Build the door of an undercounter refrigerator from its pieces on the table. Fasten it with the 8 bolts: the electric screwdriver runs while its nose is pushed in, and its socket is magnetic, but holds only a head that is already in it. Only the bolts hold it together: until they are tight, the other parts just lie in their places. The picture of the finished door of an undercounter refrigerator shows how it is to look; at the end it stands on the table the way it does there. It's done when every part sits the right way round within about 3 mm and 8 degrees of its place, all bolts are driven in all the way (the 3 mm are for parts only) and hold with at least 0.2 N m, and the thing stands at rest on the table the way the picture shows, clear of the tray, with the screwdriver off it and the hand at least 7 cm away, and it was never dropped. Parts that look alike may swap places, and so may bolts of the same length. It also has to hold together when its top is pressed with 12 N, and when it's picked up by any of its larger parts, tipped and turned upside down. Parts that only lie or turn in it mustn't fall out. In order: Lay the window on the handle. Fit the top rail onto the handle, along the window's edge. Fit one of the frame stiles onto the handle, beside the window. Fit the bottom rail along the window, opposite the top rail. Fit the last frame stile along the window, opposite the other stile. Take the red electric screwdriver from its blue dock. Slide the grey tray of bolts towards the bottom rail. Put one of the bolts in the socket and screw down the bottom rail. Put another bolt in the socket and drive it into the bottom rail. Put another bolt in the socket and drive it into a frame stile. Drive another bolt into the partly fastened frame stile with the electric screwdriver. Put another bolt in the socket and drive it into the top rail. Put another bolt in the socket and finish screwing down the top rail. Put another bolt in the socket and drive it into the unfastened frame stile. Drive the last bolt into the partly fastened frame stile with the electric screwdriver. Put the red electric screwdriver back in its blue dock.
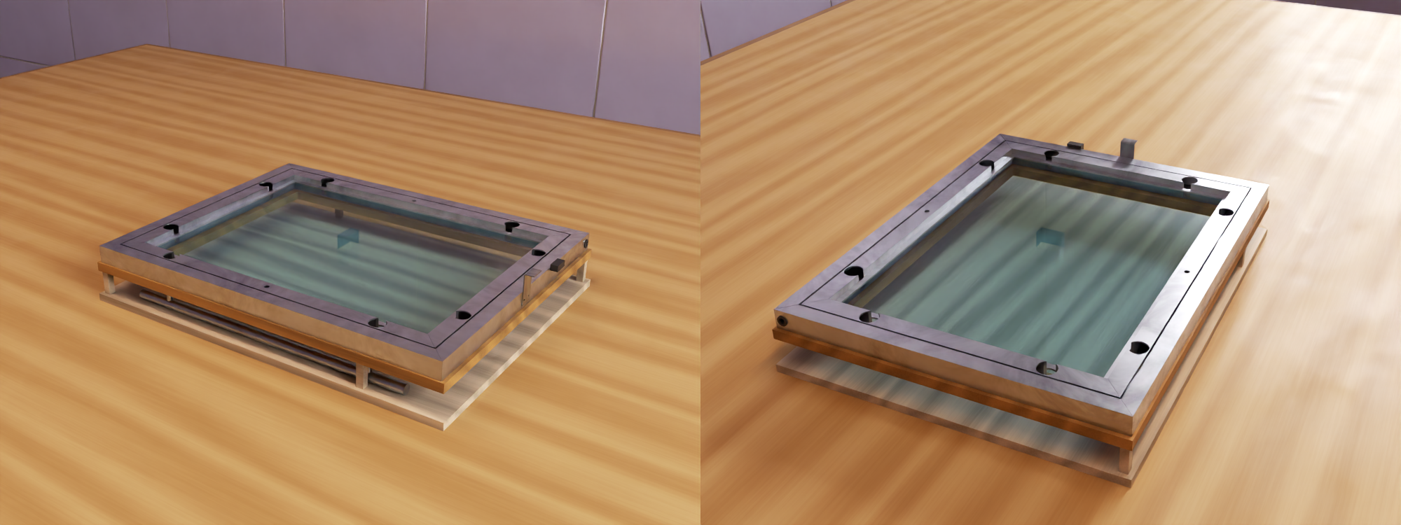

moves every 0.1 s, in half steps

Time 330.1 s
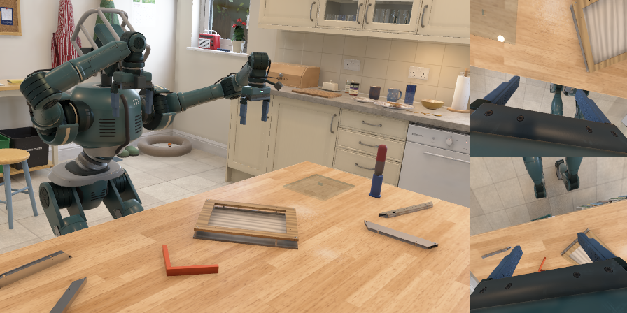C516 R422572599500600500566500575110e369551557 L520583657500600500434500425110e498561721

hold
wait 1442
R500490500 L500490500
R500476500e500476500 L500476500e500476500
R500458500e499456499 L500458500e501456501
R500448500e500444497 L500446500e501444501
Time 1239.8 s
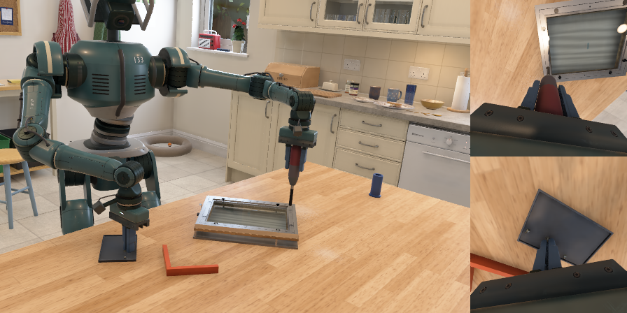C516 R434652532500600500422500562002e363587554 L551607596499600500409500540035e524551667

L501512499
L501508499
L500506500
L500506500
L500504500
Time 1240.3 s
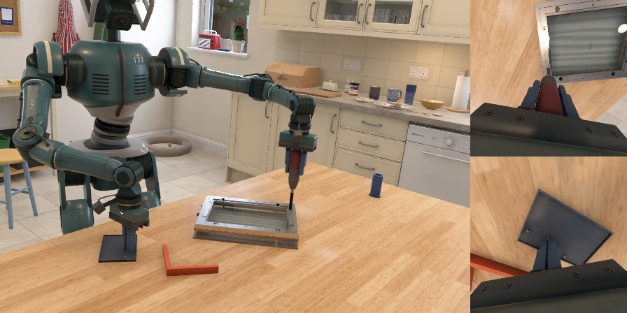C516 R434652532500600500422500562002e363587554 L552610596499600500409500540035e524552666

L500502500
L500500500
L500502500
L499502499
L499502499
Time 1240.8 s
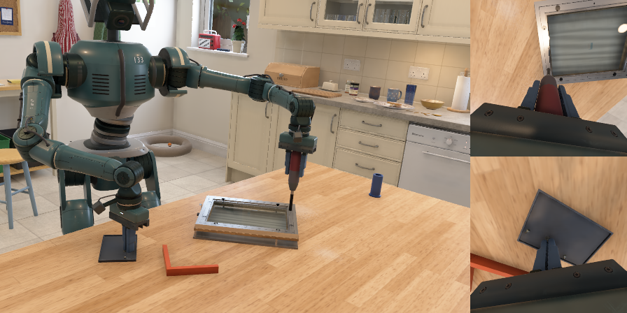C516 R434652532500600500422500562002e363587554 L552611596499600500409500540035e524553666

L500502500
L500502500
hold
L500500500
L501500501
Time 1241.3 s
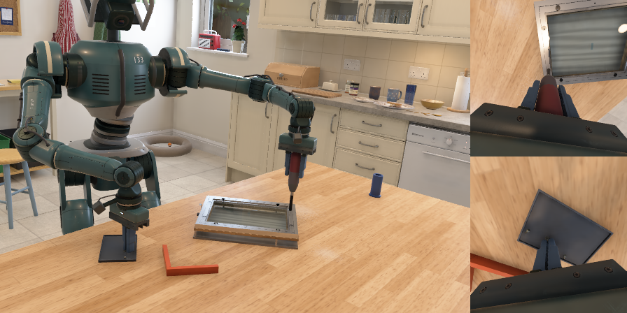C516 R434652532500600500422500562002e363587554 L552612595499600500409500540035e524553666

hold
hold
L499498501
hold
hold
L500498500
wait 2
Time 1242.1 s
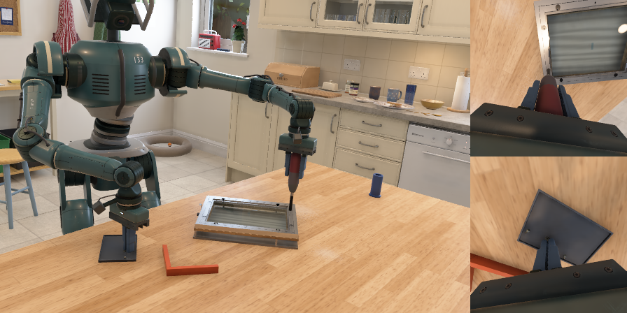C516 R434652532500600500422500562002e363587554 L552612596499600500409500540035e524553666

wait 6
R500496500
R497484500 L500500500
R497472500499496499500 L500502500
R501462501497488497500 L499504501
R502464506495478497500 L499506501
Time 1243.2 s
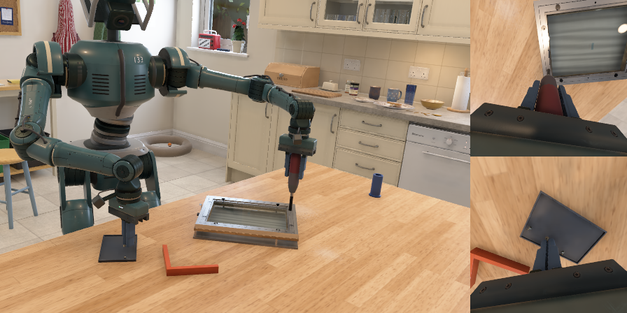C516 R434647532501600499419502559002e361585553 L552613595499600499409500540035e524554666

R504476507495470497500 L499510501
R505488509492466497500 L500512500
R507494507490464495500 L500512500
R505494509490464495500
R505494509492464494500
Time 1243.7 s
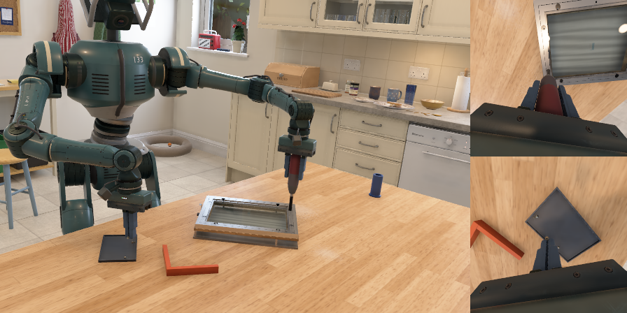C516 R435643534506600493406508532002e358584551 L551613595500600500409500540035e524554666

R506494510492464494500
R506494510492464494500
R506494510490464495500 L500510500
R507494507492464497500 L501510501
R508492509493464495500
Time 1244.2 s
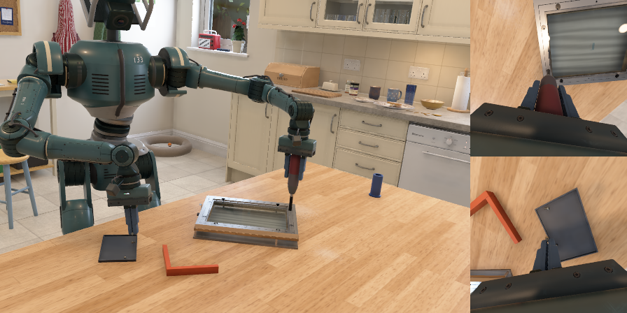C516 R437641537514598488401514498002e354583550 L551614595500600500409500540035e524554666

R506492510492466494500 L501510501
R505494512490466495500
R505494512490464495500 L500510500
R506492510492464494500
R505494509492464494500
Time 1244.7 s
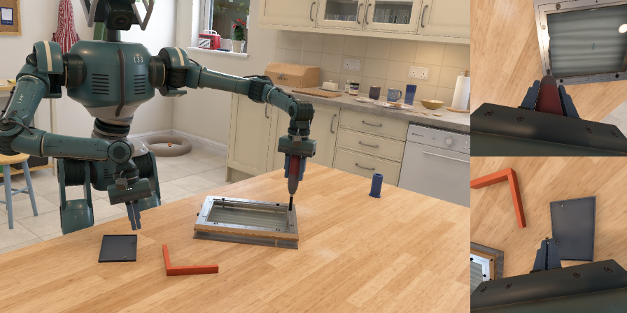C516 R438639540524596486408518465002e350581549 L551614595500600500409500540035e524554666

R505494509490464495500 L501510501
R506492510490466495500
R506492510492466494500
R508494512493464495500 L500510500
R506494510492464497500
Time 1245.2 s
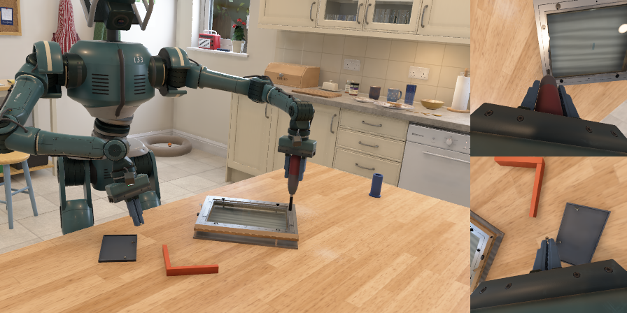C516 R440637543533594488425518436002e347580548 L551614595500600500408500540035e524554666

R506492510490464495500 L499510501
R505494512492464494500 L500510503
R505494512492464494500 L501510501
R505494512490464495500
R505494512490466495500 L500510500
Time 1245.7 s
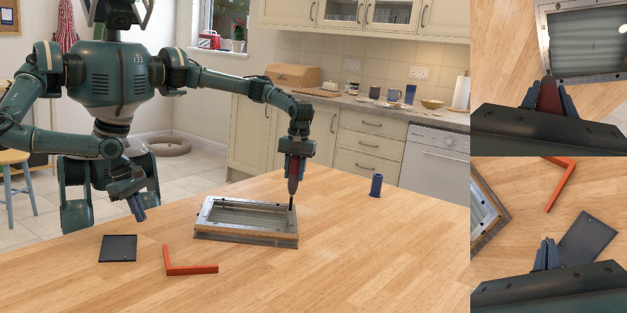C516 R441635546540591492451514414002e344578547 L551614596500600499408500540035e524554666

R506492513492466494500 L500510500
R506492513493464495500
R506492513492464497500
R506494513490464495500
R505492514492464494500 L501510501
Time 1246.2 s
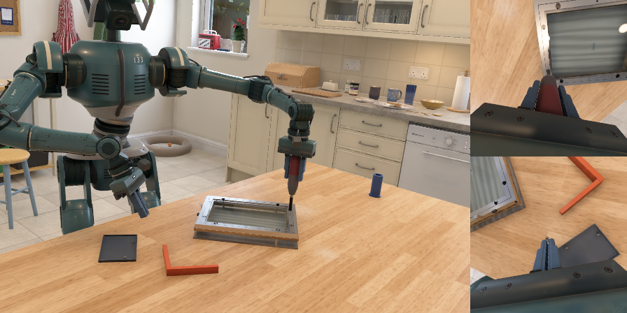C516 R442633549546589498482508402002e342576547 L551614595500600500409500540035e524554666

R505492512492464494500
R505492512493466495500e499486493 L500512500
R505494512493470495500
R505496509495476497500
R502498506496484498500
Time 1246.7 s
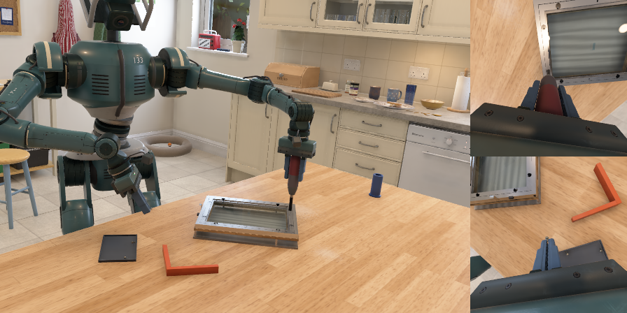C516 R443631552550587506511501401002e342574545 L551614595500600500408500540035e524555666

R503500503497490500500
hold
hold
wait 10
L501510501
L501500501
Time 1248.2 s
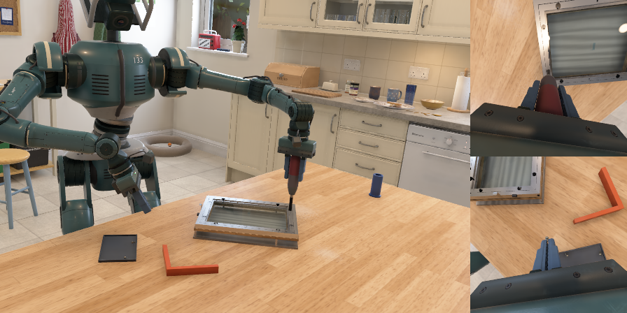C516 R444631553549587507515500401002e342574545 L551614595500600500409500540035e524555666

L501488499
L499466499
L490444495
L471436486498504507500
L449450473496506514500e499484487
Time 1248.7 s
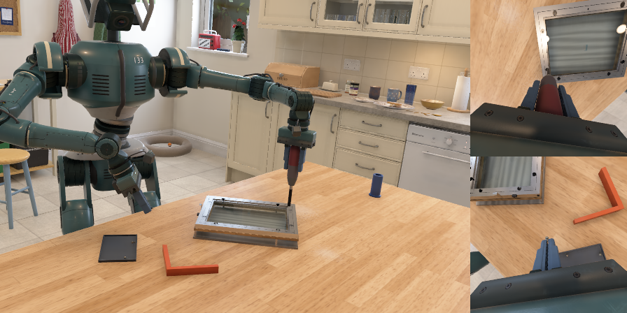C516 R444631553549587507515500401002e342574545 L549605594498600499409498541035e524552666

L429470459493508522500
L414484451493510525500
L404496449491512526500
L402496450491512526500
L404496452490512528500e496510474
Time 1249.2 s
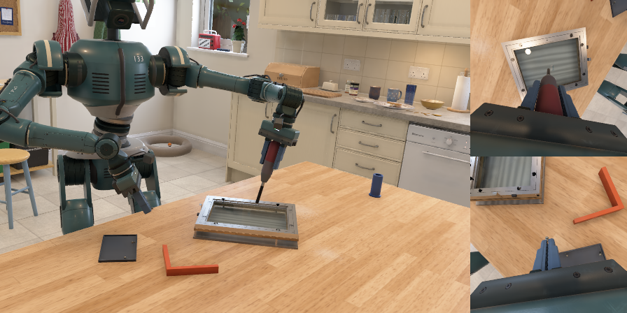C516 R444631553549587507515500401002e342573546 L527601582476597494415482550035e523553659

L404494452490512528500
L407494452491512526500
L407492452490512528500
L407494452490512528500
L407494452491512526500
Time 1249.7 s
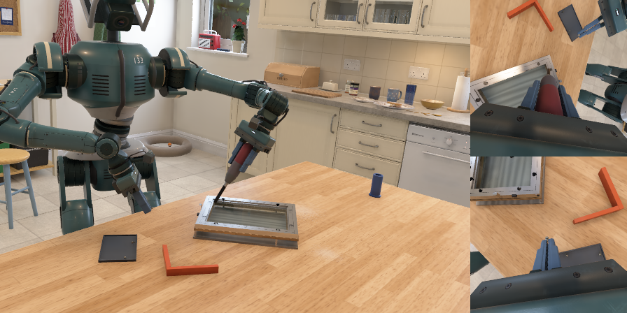C516 R444631553549587507515500401002e342574545 L501600570452587490428467561035e521558650

L405492450491512526500e483518456
L408492453491512526500
L415492458490510525500
L424496463492508521500
L438508472495506515500
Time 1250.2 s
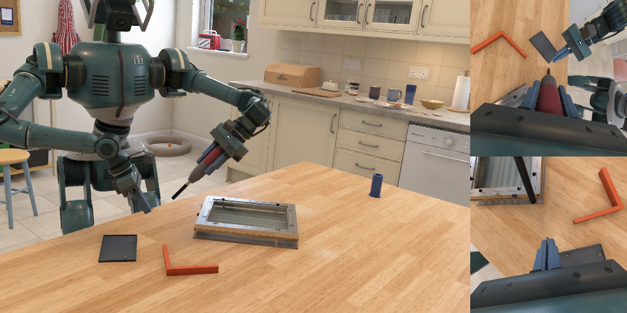C516 R444631553549587507515500401002e342574545 L478599558433573490443457570035e515564639

L450518480
L467520489e491508490
L480514496499500501500
L492508499
hold
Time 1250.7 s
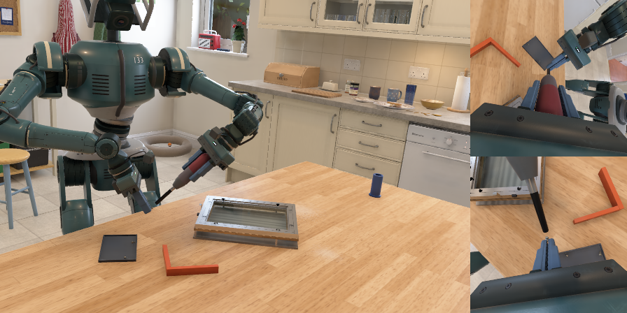C516 R444631553549587507515500401002e342574545 L470603555430571490446456572035e513567636

hold
hold
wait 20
L496502501
L493508501
L493510501
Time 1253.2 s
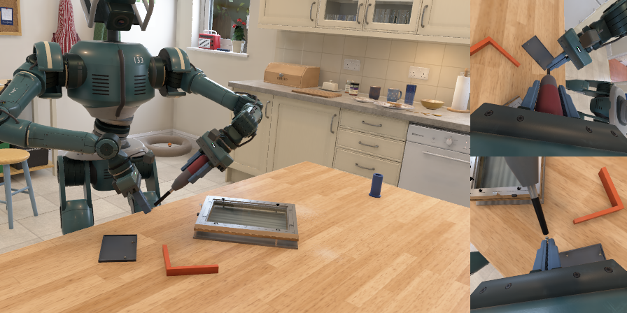C516 R444631553549587507515500401002e342574545 L469604555430571490446456572035e513567636

L494508500
R500498500 L494506500
L496504501
L497502500
hold
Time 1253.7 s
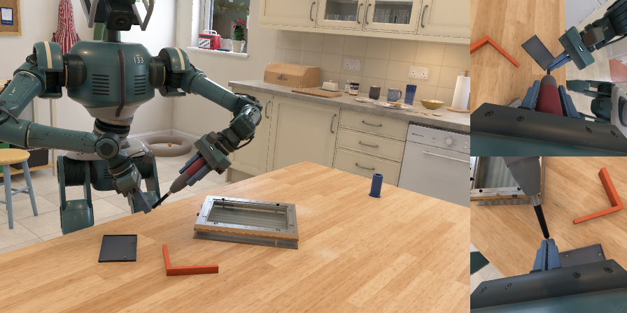C516 R444631553549587507515500401002e342573545 L468606555430571490446456572035e512568636

L499500499
hold
L499500501
L499500501
hold
R500498500
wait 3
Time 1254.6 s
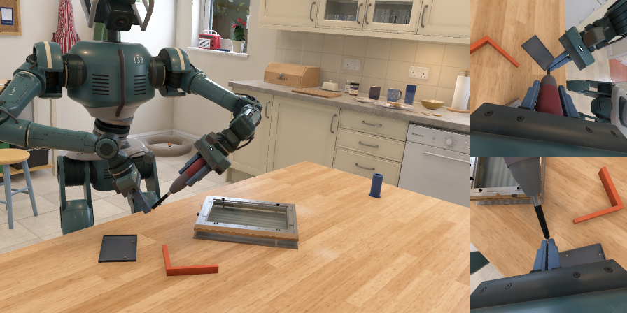C516 R443631553549587507515500401002e342573545 L468606555430571490446456572035e512569636

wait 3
L500500500501500501500
L497500500504496502500
L497500500507492502500
L497500500513486502500
L497500500518482503500
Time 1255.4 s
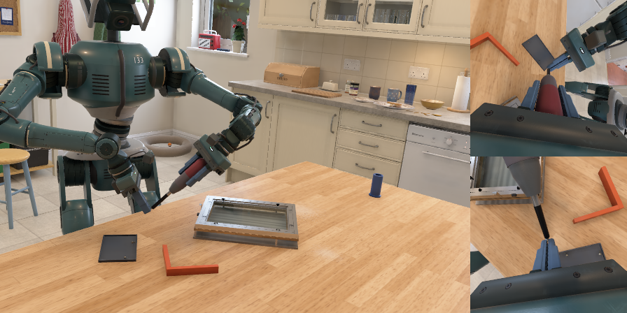C516 R443631553549587507515500401002e342573545 L468606555430571490442452566035e512569636

L497500500524476503500
L497500500525474504500
L500500500527474506500
L499500499527474506500
L499498499527472503500
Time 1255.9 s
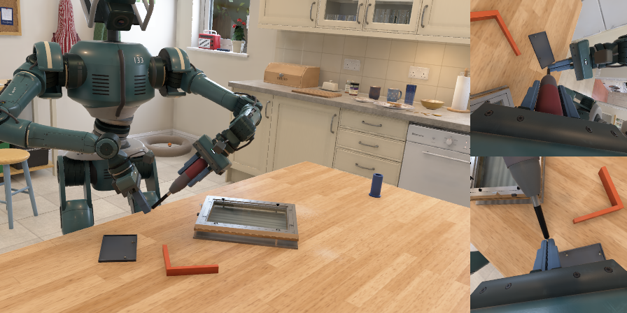C516 R443631553549587507515500401002e342573545 L468607555430570490432438539035e512568636

L497498500527472503500e503488500
L499498501525472504500
L500500500527472506500
L500502500525474504500
L499500499525474504500
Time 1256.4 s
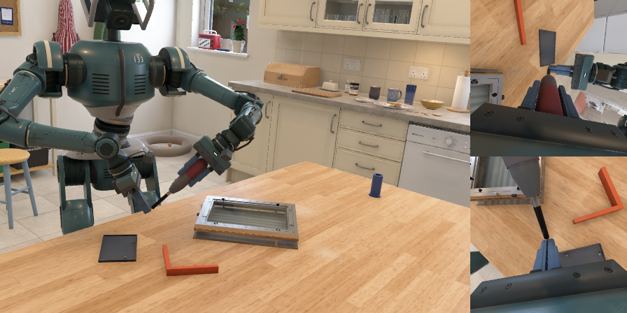C516 R443631552549587507515500401002e342573545 L468607555430570490429430505035e513566636

L499498499525474504500
L499498499525472504500
L500498500525472504500
L500498500525474504500
L499498499522476504500
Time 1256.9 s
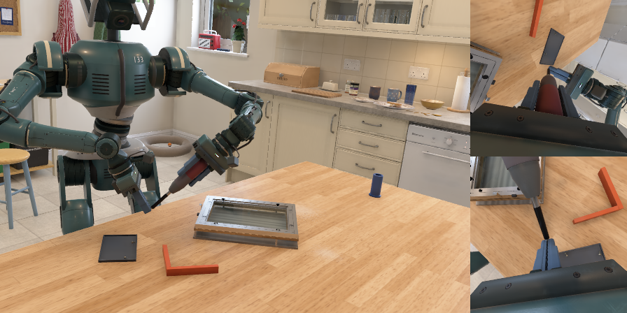C516 R444631553549587507515500401002e342573545 L468607555430571490434430471035e513565636

L499500499518480503500
L500500500513484502500
L500498500507490502500
hold
hold
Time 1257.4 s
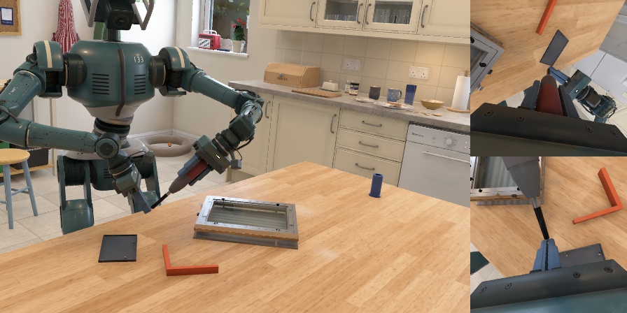C516 R444631552549587507515500401002e342573545 L468607555430571490439434456035e513565636

hold
hold
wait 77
R501502501499500499514
R501502501499500499508
R499502501500500500500
